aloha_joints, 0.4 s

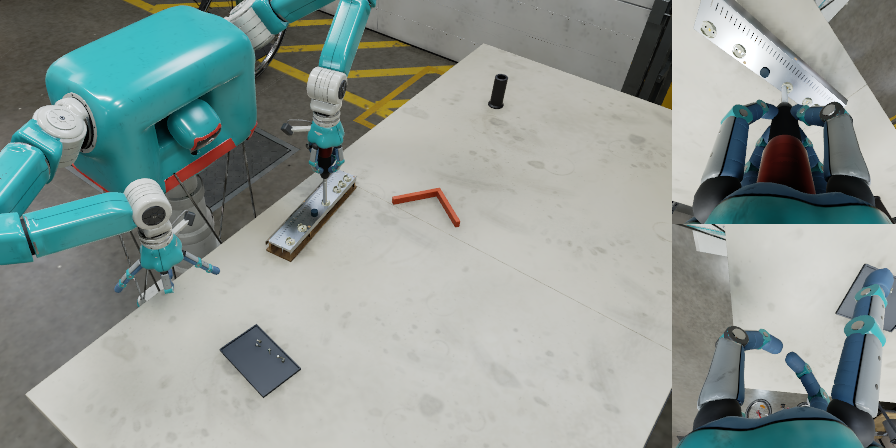R joints 67 80 -63 134 -89 85 -75, 340 -290 139, 0 0 -100, 81 -59 -1, 10, tips 0 -11 111, 93 0 112, 0 12 111, -96 0 108. L joints 125 54 -120 124 -67 51 -106, 365 166 164, -2 -2 -100, -100 0 2, 22, tips 0 19 121, 18 0 122, 0 -17 122, -18 0 121. Torso joints 387. Base. Camera 1098 -713 1091, -45 56 -70, 78 63 0
[2.181, 0.939, -2.096, 2.157, -1.162, 0.890, -1.847, 0.18, 0.000, 0.019, 0.121, 0.018, 0.000, 0.122, 0.000, -0.017, 0.122, -0.018, 0.000, 0.121, 1.175, 1.394, -1.092, 2.333, -1.548, 1.481, -1.310, 0.08, 0.000, -0.011, 0.111, 0.093, 0.000, 0.112, 0.000, 0.012, 0.111, -0.096, 0.000, 0.108, 0.387, 0.000, 0.000, 0.000]

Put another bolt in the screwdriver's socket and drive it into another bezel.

[2.178, 0.940, -2.100, 2.161, -1.169, 0.885, -1.843, 0.06, 0.001, -0.001, 0.109, -0.013, -0.003, 0.100, 0.003, 0.013, 0.101, 0.015, -0.003, 0.095, 1.175, 1.394, -1.092, 2.333, -1.548, 1.481, -1.309, 0.08, 0.000, -0.011, 0.111, 0.095, 0.000, 0.109, 0.000, 0.012, 0.110, -0.096, 0.000, 0.108, 0.387, 0.000, 0.000, 0.000]
